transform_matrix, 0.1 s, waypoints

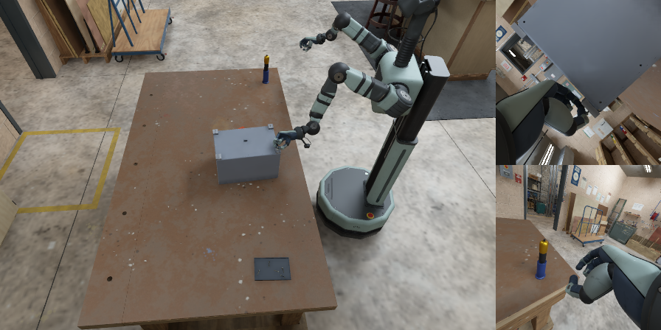R 523 -480 259, 52 27 -81, 68 -71 20, 5, tips 14 26 91, 15 52 92, 5 36 62, -8 34 55. L 577 389 205, 40 89 -21, -90 42 6, 0, tips 15 -33 90, 16 -44 91, 6 -37 58, -9 -34 52. Base. Camera 523 1437 1251, 12 -65 -75, -98 -18 0
right matrix: 0.515 0.680 0.522 0.523 0.653 -0.706 0.275 -0.480 0.555 0.199 -0.808 0.259; gripper: 0.005; thumb: 0.014 0.026 0.091; index: 0.015 0.052 0.092; middle: 0.005 0.036 0.062; ring: -0.008 0.034 0.055
left matrix: -0.143 -0.903 0.405 0.577 -0.161 0.425 0.891 0.389 -0.977 0.062 -0.206 0.205; gripper: 0.000; thumb: 0.015 -0.033 0.090; index: 0.016 -0.044 0.091; middle: 0.006 -0.037 0.058; ring: -0.009 -0.034 0.052
base: 0.000 0.000 0.000

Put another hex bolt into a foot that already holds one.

right matrix: 0.515 0.680 0.522 0.523 0.654 -0.705 0.274 -0.480 0.554 0.200 -0.808 0.259; thumb: 0.015 0.027 0.091; middle: 0.005 0.036 0.063
left matrix: -0.143 -0.903 0.405 0.577 -0.161 0.425 0.891 0.389 -0.977 0.062 -0.206 0.206; thumb: 0.015 -0.030 0.090; index: 0.015 -0.047 0.092; middle: 0.006 -0.037 0.059; ring: -0.009 -0.034 0.051
